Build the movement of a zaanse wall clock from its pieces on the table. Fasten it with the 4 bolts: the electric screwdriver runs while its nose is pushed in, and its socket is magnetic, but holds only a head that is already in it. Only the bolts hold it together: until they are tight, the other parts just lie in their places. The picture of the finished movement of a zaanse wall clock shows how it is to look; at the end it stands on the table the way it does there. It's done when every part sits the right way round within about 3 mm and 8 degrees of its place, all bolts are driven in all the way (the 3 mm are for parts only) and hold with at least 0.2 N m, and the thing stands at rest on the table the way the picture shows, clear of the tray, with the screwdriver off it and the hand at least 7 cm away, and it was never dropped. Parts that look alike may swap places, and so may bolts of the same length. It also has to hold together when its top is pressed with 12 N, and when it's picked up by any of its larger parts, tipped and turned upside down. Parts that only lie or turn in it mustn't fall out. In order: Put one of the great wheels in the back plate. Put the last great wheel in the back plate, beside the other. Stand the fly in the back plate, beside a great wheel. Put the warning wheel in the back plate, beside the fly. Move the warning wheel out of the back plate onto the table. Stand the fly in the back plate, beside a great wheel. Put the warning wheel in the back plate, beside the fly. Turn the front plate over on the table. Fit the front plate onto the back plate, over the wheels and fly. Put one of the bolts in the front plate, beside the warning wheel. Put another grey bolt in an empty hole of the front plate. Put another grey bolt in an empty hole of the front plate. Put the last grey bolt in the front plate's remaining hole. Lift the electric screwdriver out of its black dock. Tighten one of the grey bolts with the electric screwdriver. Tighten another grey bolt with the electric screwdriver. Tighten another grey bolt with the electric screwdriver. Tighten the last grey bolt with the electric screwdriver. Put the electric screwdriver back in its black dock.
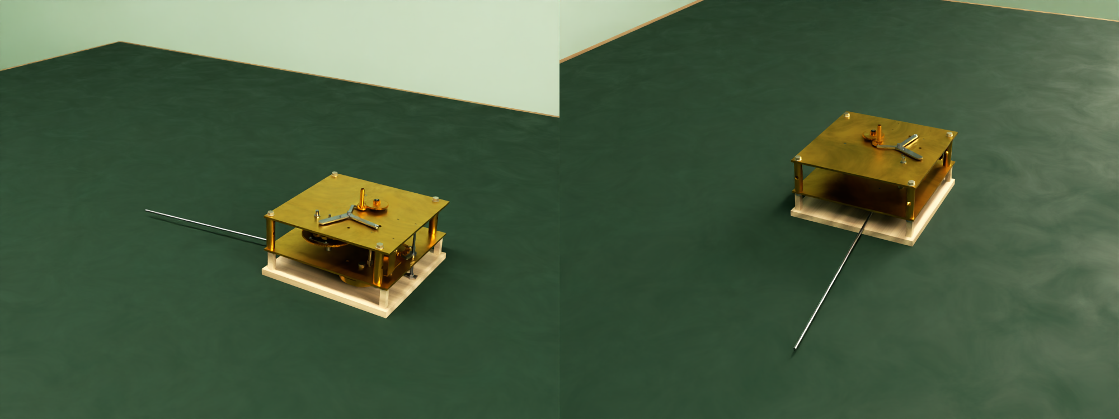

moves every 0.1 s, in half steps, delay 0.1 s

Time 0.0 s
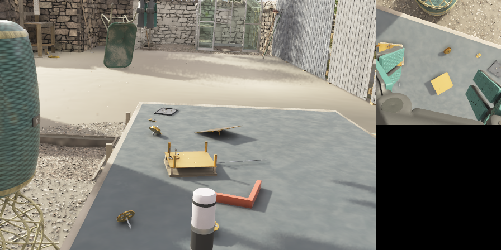C515 R467510594500600500499500600112e388425507

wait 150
R502502494500496500500
R505508486500490500500e520502473
R510514469500482500497e546508441
R517522451500472500507e572516407
R519530434500462500507e594530379
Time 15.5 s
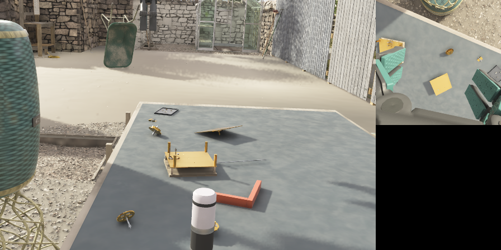C515 R469512589500600500488500599108e393426501

R523534422500456500500e610550358
R524538414500452502497e599558363
R526538412500450502500
R524538416500450500500e543546403
R524538416500450500500
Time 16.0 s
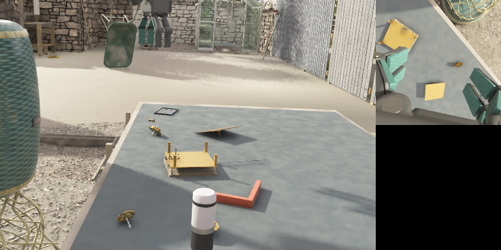C515 R475522566500600500446500584103e417438466

R526540414498450500494
R526540414498450500500e526550416
R524538416498450500500
R524538416500450500500
R524538416500452500495e514560419
